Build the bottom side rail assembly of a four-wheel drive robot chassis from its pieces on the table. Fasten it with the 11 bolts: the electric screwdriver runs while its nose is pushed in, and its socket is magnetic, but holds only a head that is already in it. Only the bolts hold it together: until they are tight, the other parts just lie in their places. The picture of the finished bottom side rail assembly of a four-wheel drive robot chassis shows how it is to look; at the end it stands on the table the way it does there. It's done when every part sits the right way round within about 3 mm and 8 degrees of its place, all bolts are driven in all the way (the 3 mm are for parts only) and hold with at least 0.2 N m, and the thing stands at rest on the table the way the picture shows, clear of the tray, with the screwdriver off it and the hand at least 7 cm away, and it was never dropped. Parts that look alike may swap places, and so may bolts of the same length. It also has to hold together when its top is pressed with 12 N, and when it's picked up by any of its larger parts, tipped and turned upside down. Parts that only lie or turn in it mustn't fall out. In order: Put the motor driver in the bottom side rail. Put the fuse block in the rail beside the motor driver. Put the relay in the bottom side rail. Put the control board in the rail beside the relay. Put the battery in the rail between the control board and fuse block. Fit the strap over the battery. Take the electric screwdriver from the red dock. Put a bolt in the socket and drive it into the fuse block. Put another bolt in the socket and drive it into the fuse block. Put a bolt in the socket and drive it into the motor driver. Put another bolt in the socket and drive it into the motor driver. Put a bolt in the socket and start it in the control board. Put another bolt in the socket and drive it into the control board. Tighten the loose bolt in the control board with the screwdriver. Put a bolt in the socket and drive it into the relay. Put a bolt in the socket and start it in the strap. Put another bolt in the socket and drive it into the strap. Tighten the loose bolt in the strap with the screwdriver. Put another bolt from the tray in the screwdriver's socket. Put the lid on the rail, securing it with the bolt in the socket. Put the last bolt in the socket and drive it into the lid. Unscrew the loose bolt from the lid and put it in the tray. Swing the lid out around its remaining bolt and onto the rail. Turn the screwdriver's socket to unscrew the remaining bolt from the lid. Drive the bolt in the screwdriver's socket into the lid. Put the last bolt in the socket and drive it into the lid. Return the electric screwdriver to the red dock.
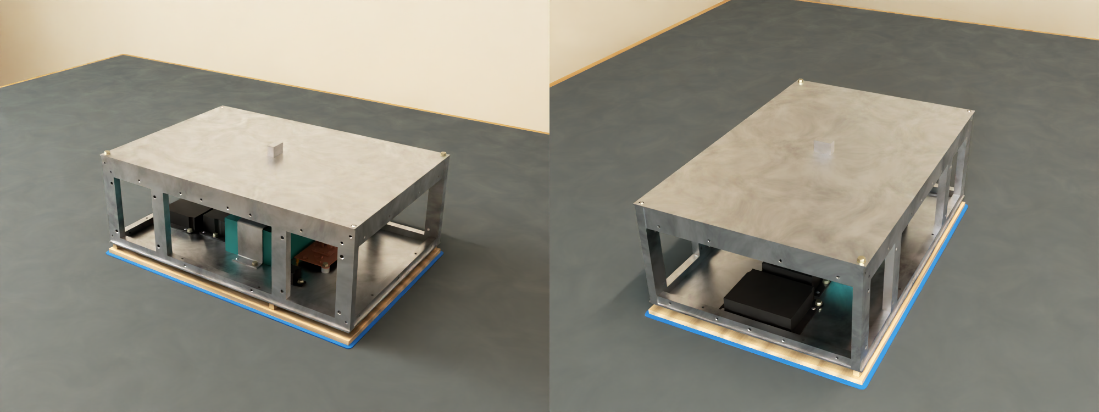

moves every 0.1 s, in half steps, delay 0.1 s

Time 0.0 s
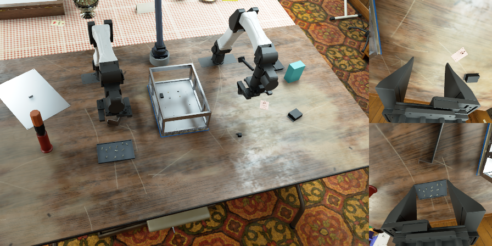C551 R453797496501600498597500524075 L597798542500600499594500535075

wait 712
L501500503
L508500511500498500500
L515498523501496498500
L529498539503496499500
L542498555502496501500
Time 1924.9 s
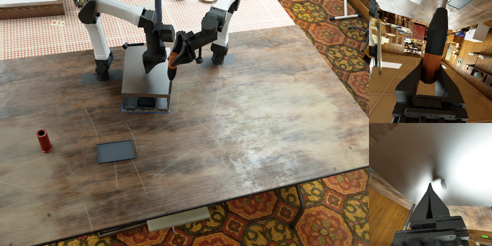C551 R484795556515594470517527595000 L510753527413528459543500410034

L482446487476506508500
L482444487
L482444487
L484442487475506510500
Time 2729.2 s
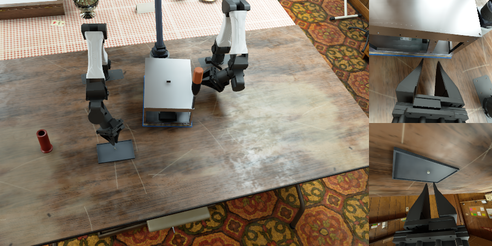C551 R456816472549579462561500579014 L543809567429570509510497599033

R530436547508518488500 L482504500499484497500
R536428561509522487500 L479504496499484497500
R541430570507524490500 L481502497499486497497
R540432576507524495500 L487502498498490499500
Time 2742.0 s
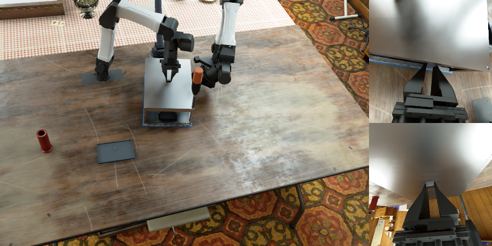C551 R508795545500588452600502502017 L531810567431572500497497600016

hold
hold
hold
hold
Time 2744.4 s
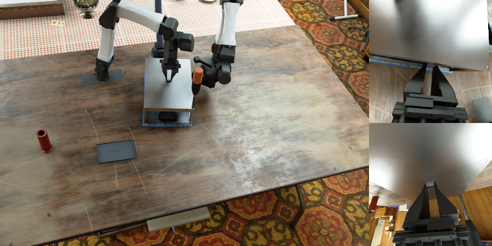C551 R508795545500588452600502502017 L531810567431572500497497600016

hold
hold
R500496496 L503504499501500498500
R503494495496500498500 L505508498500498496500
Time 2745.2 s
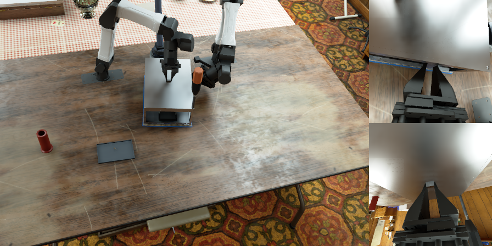C551 R508795545500588452600502502017 L531810567431572500497497600016

R508484484489502495500 L514524503
hold
hold
hold
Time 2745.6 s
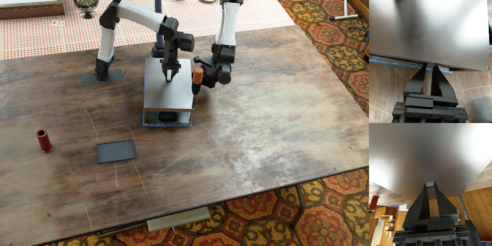C551 R508795545499588452600502502017 L531810567431572500497497600016

hold
hold
hold
hold
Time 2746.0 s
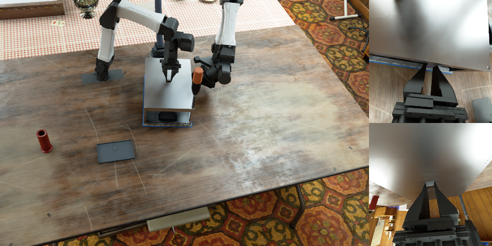C551 R508795545499588452600502503017 L531810567431572500497497600016

hold
hold
hold
hold
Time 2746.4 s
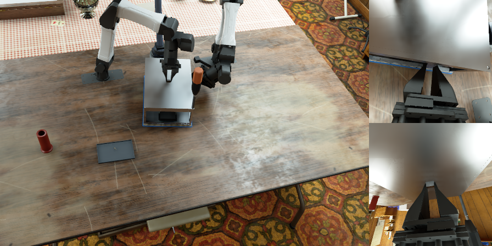C551 R508795545499588452600502503017 L531810567431572500497497600016

hold
hold
hold
hold
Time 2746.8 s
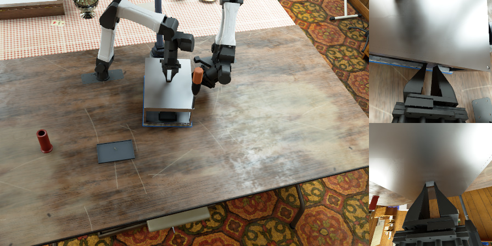C551 R508795545499588452600502503017 L531810567431572500497497600016

hold
hold
hold
hold
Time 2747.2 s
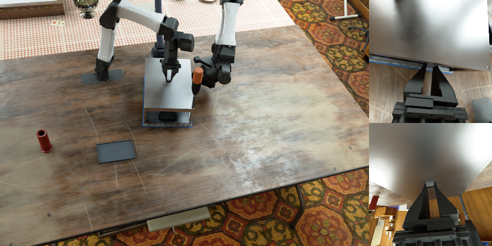C551 R508795545499588452600502503017 L531810567431572500497497600016

hold
hold
hold
hold
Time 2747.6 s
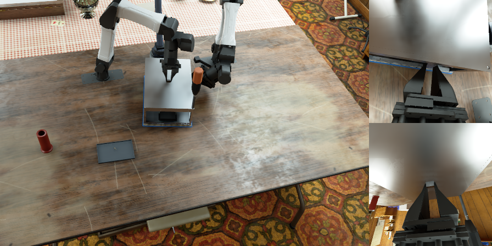C551 R508795545499588452600502503017 L531810567431572500497497600016

hold
hold
hold
hold
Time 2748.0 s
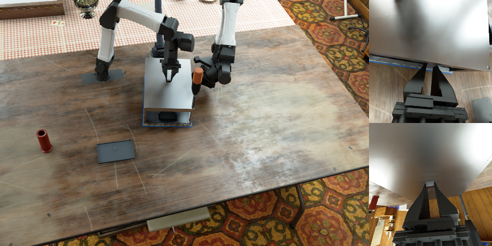C551 R508795545499588452600502503017 L531810567431572500497497600016

hold
hold
hold
hold
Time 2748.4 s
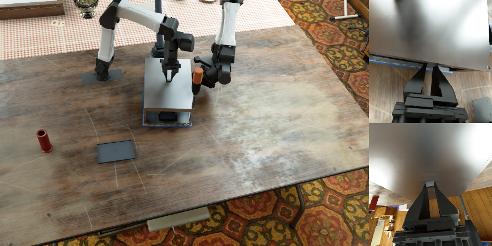C551 R508795545499588452600502503017 L531810567431572500497497600016

hold
hold
hold
hold
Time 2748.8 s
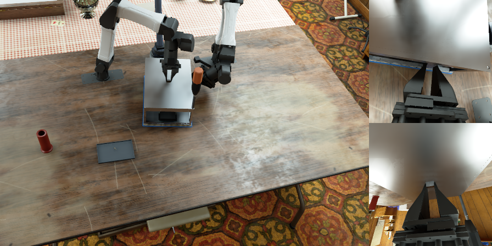C551 R508795545499588452600502503017 L531810567431572500497497600016

hold
hold
hold
hold
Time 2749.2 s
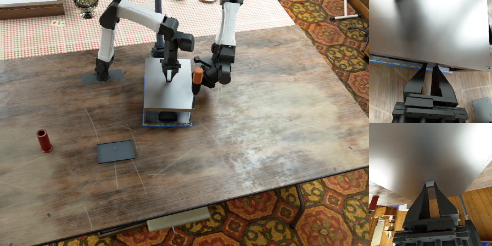C551 R508795545499588452600502503017 L531810567431572500497497600016

hold
hold
hold
hold
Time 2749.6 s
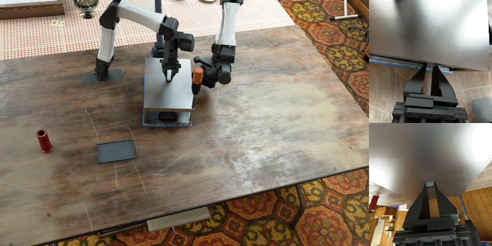C551 R508795545499588452600502503017 L531810567431572500497497600016

hold
hold
R509484482 L516524504502498483500
R510482480487502494500 L519528503503498481500
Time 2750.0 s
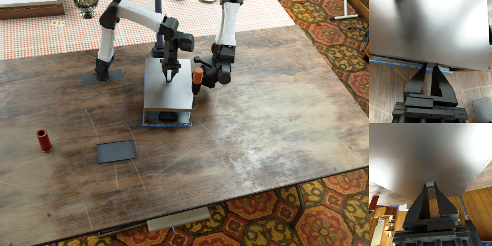C551 R508795545499588452600502503017 L531810567431572500497497600016

R512480477484502492500 L521532504504498479500
R512476472 L522536505503498477500
R513474471482504491500 L525538504504498475500
R515472470480502490500 L527542505505498473500
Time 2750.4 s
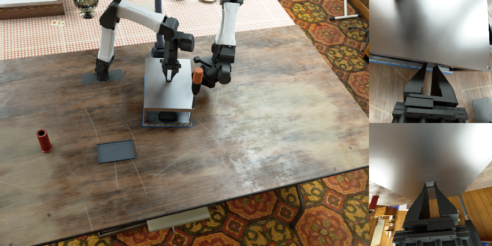C551 R508795545499588452600502503017 L531810567431572499497497600016

R514472467 L527544505504498470500
hold
R515472470
R515472470479504489500
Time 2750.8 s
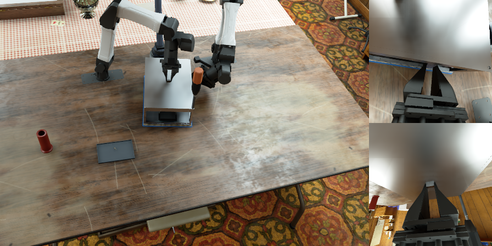C551 R508795545499588452600503503017 L531810567431572500497497600016

hold
hold
hold
hold
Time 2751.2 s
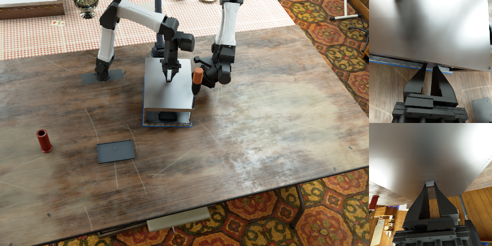C551 R508795545499588452600503503017 L531810567431572500497497600016

hold
hold
hold
hold
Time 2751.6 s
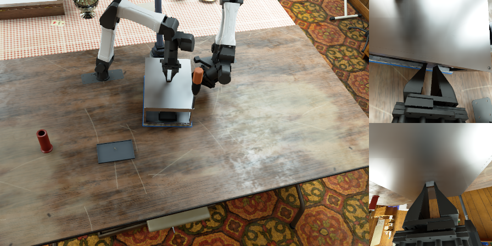C551 R508795545499588452600503503017 L531810567431572500497497600016

hold
hold
hold
hold
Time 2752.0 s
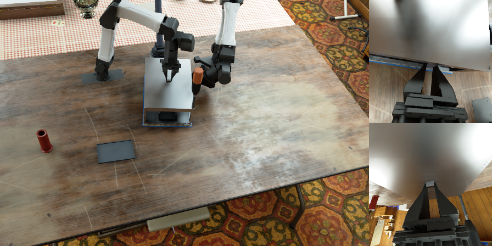C551 R508795545499588452600503503017 L531810567431572500497497600016

hold
hold
hold
hold
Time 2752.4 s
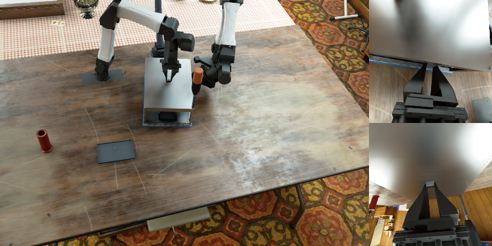C551 R508795545499588452600503503017 L531810567431572500497497600016

hold
hold
hold
hold
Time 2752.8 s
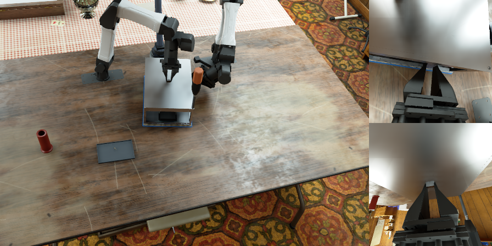C551 R508795545499588452600503503017 L531810567431572500497497600016

hold
hold
hold
hold
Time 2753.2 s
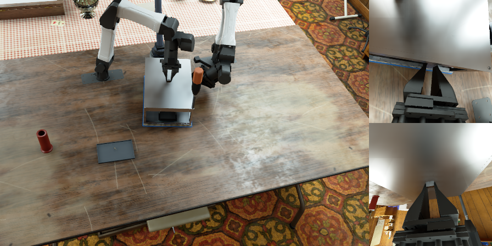C551 R508795545499588452600503503017 L531810567431572500497497600016

hold
hold
hold
hold
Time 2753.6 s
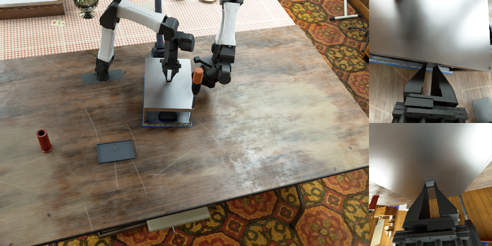C551 R508795545499588452600503503017 L531810567431572500497497600016

hold
hold
hold
hold
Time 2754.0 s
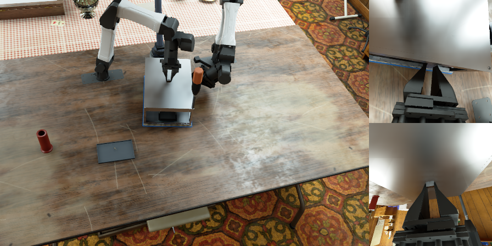C551 R508795545499588452600503503017 L531810567431572500497497600016

hold
hold
hold
hold
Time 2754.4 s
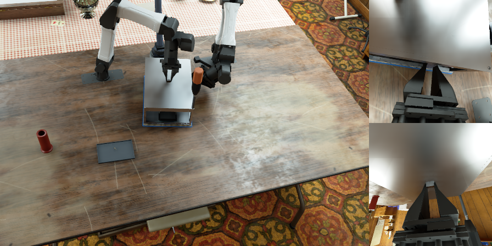C551 R508795545499588452600503503017 L531810567431572500497497600016

hold
hold
hold
hold
